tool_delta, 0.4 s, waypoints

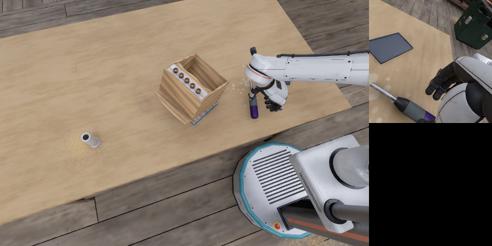R 369 757 409, -8 99 6, 100 8 1, 55, tips 21 28 177, 30 105 178, 6 105 178, -18 106 173, -39 109 155. Base. Camera 838, 2 94 35, 100 -3 0

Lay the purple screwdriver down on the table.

R490511485500500500501t500500500i500500500m500500500r500500500l500500500
